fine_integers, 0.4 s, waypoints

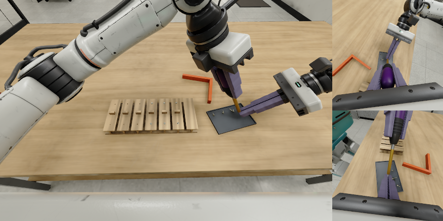R 404 -264 40, 0 67 -74, 100 0 0, 2. L 403 -177 150, 0 -55 -83, -85 -44 29, 31. Base. Camera 142 0 419, 58 0 -82, 0 -100 0
40380,-26436,3958,-17952,-17887,-6943,183,40349,-17733,15024,22796,-12647,3817,3119,0,0,0

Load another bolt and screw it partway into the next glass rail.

40376,-26457,3830,-17947,-17883,-6943,1083,40339,-17735,15072,22809,-12647,3825,0,-20,-2,-2
